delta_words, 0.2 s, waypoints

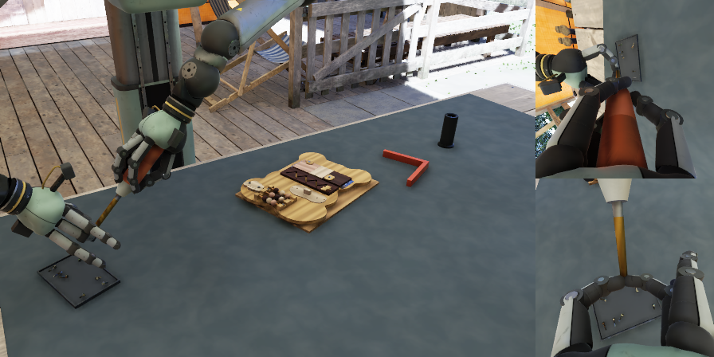R -333 544 749, 60 71 37, 52 0 -85, 0, tips 0 -8 128, 23 85 143, 0 6 130, -23 78 145. L -257 461 797, -55 76 -35, 65 65 40, 27, tips 0 15 144, 23 0 146, 0 -29 147, -23 -1 146. Base. Camera 644, 0 50 87, 100 0 0

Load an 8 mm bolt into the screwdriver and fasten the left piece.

R right 3 up 2 away 1 tipaway 0t500504497i500505497m500495497r500500500 L left 2 down 2 near 1 tipaway 0 close 15t500483492i500499500m500527491r500501500 B500500500
